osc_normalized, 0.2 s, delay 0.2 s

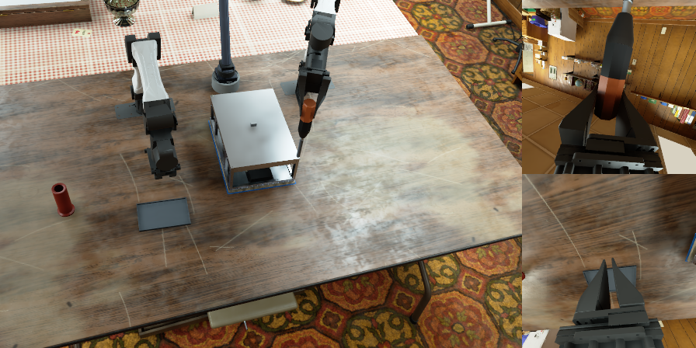R 392 -300 845, 0 -1 -100, 0 100 -1, 11. L 483 94 1071, 86 -39 -33, 42 91 0, 34. Camera 1401 -410 2071, -58 25 -78, 29 95 9

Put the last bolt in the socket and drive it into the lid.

[0.000, 0.000, 0.000, 0.000, 0.000, 0.000, 0.72, -0.001, 0.001, -0.010, 0.000, 0.000, 0.000, 0.37]
